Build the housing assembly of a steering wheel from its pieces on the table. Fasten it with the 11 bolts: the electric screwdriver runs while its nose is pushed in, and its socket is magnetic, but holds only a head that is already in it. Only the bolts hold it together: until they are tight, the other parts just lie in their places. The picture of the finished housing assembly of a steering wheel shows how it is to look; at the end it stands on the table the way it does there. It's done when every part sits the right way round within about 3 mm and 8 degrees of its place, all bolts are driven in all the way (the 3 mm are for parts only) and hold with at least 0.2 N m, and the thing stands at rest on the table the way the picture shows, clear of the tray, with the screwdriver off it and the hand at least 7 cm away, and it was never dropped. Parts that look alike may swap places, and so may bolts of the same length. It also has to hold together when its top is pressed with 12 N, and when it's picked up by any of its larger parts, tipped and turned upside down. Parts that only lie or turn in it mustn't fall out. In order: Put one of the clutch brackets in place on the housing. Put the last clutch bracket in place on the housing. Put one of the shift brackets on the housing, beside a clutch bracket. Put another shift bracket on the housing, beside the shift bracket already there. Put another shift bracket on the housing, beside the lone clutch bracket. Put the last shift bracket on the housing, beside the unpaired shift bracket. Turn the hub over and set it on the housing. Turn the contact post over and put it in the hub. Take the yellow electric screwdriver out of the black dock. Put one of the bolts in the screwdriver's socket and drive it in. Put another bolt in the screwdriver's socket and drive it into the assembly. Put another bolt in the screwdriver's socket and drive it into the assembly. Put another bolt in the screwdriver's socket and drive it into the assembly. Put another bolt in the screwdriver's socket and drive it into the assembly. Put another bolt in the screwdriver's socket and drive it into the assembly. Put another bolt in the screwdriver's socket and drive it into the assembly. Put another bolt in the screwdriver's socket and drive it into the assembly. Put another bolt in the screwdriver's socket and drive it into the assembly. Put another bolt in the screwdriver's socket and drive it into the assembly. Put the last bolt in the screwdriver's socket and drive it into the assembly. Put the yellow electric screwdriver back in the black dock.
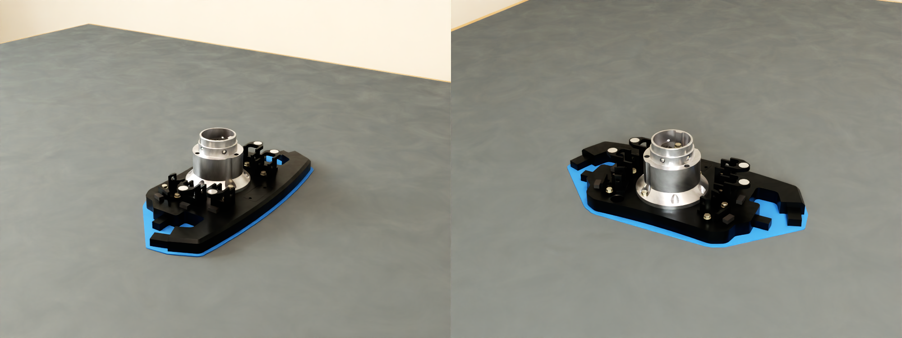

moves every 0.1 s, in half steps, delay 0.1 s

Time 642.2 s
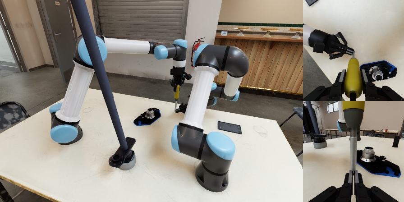C528 R545652494406514469469500595002 L542609493502600501419502441029

L502496501500544500500
L500496500500544500500
L499496502500540500500
L499498502500524500500
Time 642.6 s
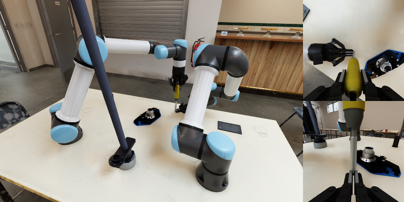C528 R545652494406514469469500595002 L542609493502600500404502472029

L500498500500494500500
L500498500500476500500
L500500500500486500500
L500500500500502500500
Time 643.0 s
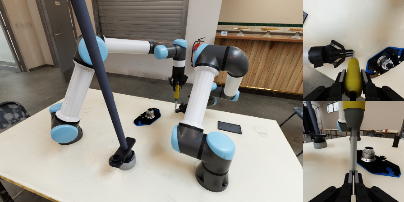C528 R545652494406514469469500595002 L542609493502600500405502468029

hold
hold
L500500500
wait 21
L500502500
hold
hold
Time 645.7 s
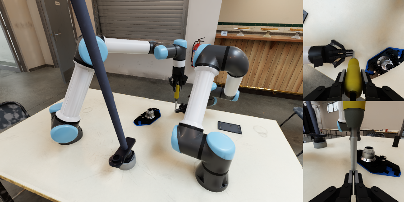C528 R545652494406515469469500595002 L542610493502600500405502470029

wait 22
R500500500500500500508
hold
hold
hold
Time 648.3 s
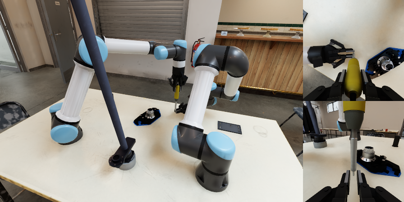C528 R545652494406515469469500595014 L542610493502600500405502470029

R509498502 L500490500
R520496507 L498476499
R533496507495502493500 L485464495500494500500
R543496505486502485500 L465458491500484500500
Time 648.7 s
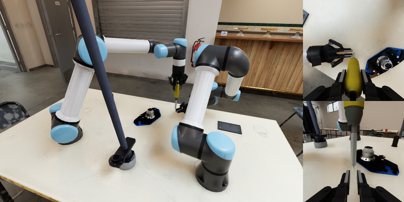C528 R548651494406515469469501595014 L542607493502600500405502470029

R547496501480504477500 L442462484500478500500
R548498496475508468500 L420474479500472500500
R553498493470512461500 L409486474500468500500
R555498492469514460500 L404498473502468501500
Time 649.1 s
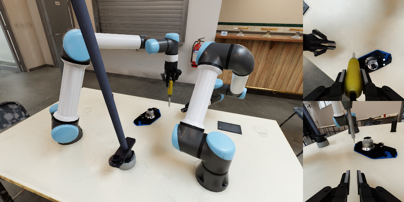C528 R561651494410531470478526594014 L525600488503600500414503450029

R556498490470516461500 L404508473500468503500
R557498489472518462500 L404518473499468502500
R559496487473520461500 L413534475499470502500
R557494486475520462500 L423552479500470503500
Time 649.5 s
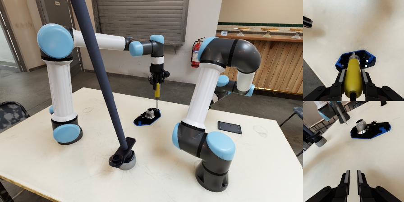C528 R573650492417549473502550587014 L505605482503600500428502431029

R560494486475522462495 L444560486500474503500
R557500483475524462500 L471556494502486501500
R557500483476526463500 L491544498
R557498483479528463500 L497530500500498500500
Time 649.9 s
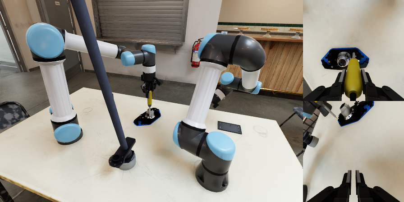C528 R585650489427564476528560575008 L497616480502600501437502422029

R558498484479530463500 L499516502
R557498483480530465500
R558500482483532464500
R554500483485534466500
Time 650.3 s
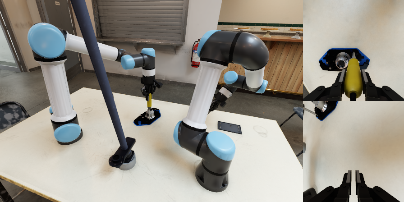C528 R599649485443580482563557552008 L497619481502600501438502422029

R553502482485536466500
R554502480488536465500
R557504480489538467500
R554504480491538468500
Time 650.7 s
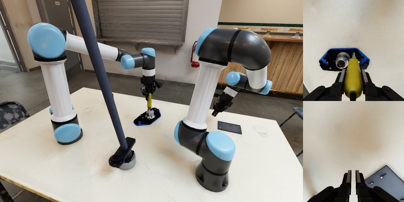C528 R611650480459590487587543525008 L497619481502600501438502422029

R554506480493540468500
R557506480496540468500
R557510480496540470500
R555512482499540470500
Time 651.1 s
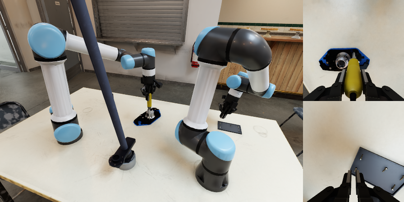C528 R624651476477597493597523495008 L497619481502600501438502422029

R554518480502542470500
R551522481504542471500
R544528483502536476500
R526534491502524483500
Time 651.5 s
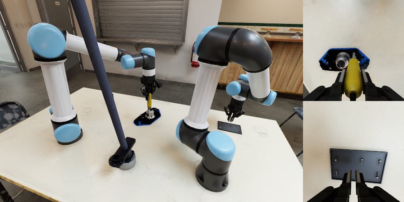C528 R635656472495600499594504465008 L497619481502600501438502422029

R511534496504512490500
R503528500
R500518500
R500508500498500499500
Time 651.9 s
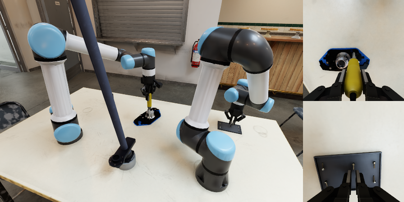C528 R637662472500600500592500460008 L497619481502600501438502422029

hold
R499500502500500500500
hold
hold
hold
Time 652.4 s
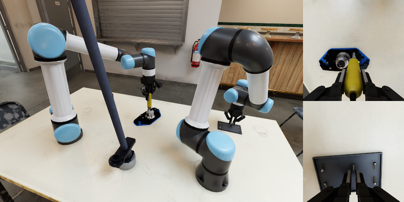C528 R637662472500600500591500459008 L497619481502600501438502422029

hold
hold
hold
hold
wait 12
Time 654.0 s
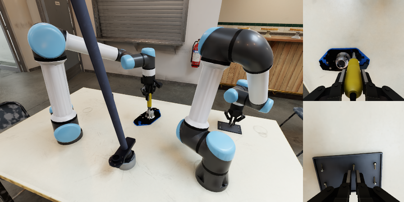C528 R637662472500600500591500459008 L497619481502600501438502422029

hold
hold
hold
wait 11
L500500500
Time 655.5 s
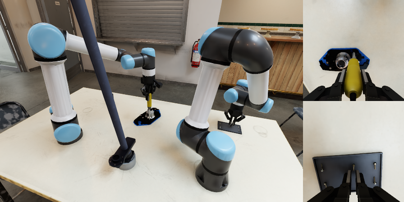C528 R637662472500600500591500459008 L497619481502600501438502422029

L499506502
L500508503
L500506503
L500502503
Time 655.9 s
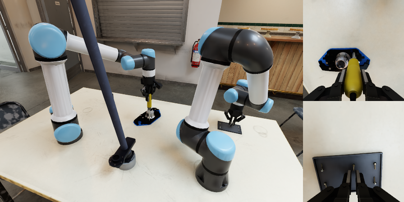C528 R637662472500600500591500459008 L497621481502600501438502422029

hold
L500500500
hold
hold
hold
